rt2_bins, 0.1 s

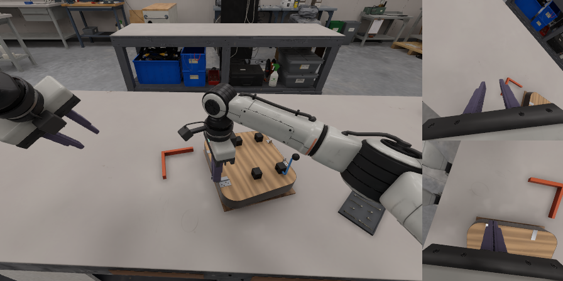R 514 -2 102, 0 1 -100, 96 29 0, 1. L 510 336 255, 53 4 -85, 70 -58 41, 40. Base. Camera 154 3 559, 76 2 -65, 3 -100 0

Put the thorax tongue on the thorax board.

0 128 128 128 128 128 128 232 128 128 128 128 128 128 175 128 128 128
